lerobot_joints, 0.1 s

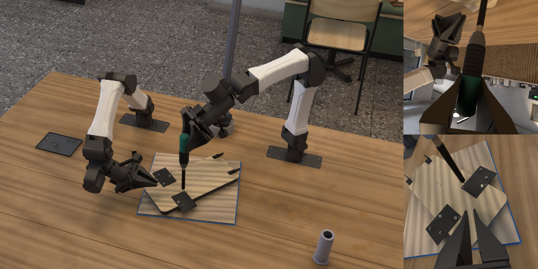R joints 7 38 85 69 39 84, 423 -97 83, -23 75 -62, 97 18 -14, 10. L joints 43 -3 101 22 90 0, 385 -3 230, 63 -59 -51, 68 73 0, 30. Camera 1355 363 1150, -73 -24 -64, -32 95 1
{"right_j1.pos": 6.6, "right_j2.pos": 38.4, "right_j3.pos": 85.2, "right_j4.pos": 69.1, "right_j5.pos": 39.2, "right_j6.pos": 83.7, "right_grip.pos": 14, "left_j1.pos": 43.0, "left_j2.pos": -3.2, "left_j3.pos": 101.5, "left_j4.pos": 22.4, "left_j5.pos": 89.8, "left_j6.pos": 0.0, "left_grip.pos": 40}

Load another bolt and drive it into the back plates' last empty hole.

{"right_j1.pos": 6.6, "right_j2.pos": 38.4, "right_j3.pos": 85.2, "right_j4.pos": 69.1, "right_j5.pos": 39.2, "right_j6.pos": 83.7, "right_grip.pos": 14, "left_j1.pos": 43.0, "left_j2.pos": -3.2, "left_j3.pos": 103.4, "left_j4.pos": 21.0, "left_j5.pos": 90.1, "left_j6.pos": 0.0, "left_grip.pos": 26}
